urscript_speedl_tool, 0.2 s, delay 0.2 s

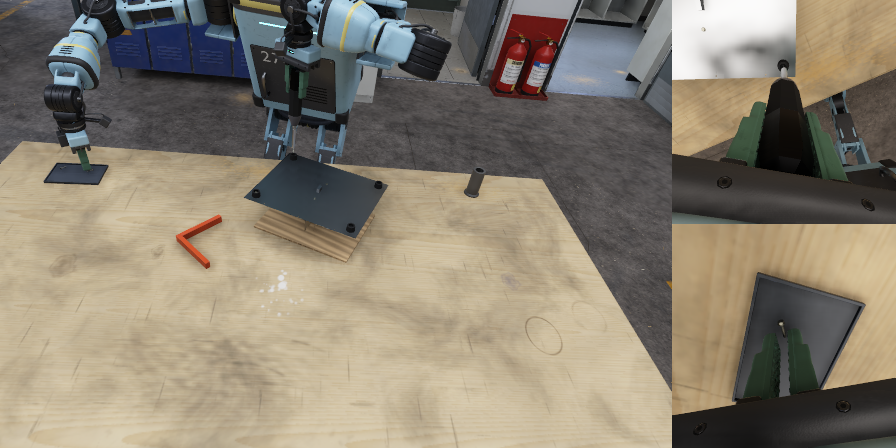R -660 808 1117, 1 100 0, 54 0 -84, 9. L -54 519 1116, 0 100 1, -79 -1 62, 33. Base. Camera 837, 6 65 75, 100 -10 0

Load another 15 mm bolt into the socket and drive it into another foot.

speedl(in_tool([-0.001, 0.000, 0.002, 0.00, 0.00, 0.00]), a=5) # right
rq_move(233) # right
speedl(in_tool([0.000, 0.000, 0.000, 0.00, 0.00, 0.00]), a=5) # left
rq_move(255) # left
set_base([0.000, 0.000, 0.00])
